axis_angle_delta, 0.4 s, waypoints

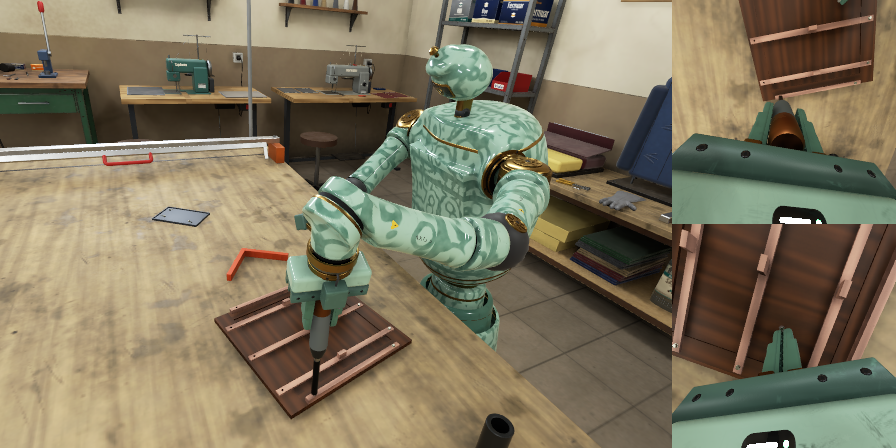R 527 179 21, 23 29 -93, 78 -62 0, 2. L 624 421 187, 0 -22 -98, -100 3 0, 30. Base. Camera 786 879 598, -32 -83 -45, -94 32 8

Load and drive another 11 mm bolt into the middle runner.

right position: 0.0 0.0 -0.7; rotation: 0.71 -0.27 -0.65 0.5; gripper: 0.0
left position: 0.1 0.0 -0.5; rotation: -0.35 0.74 -0.57 0.3; gripper: 0.0
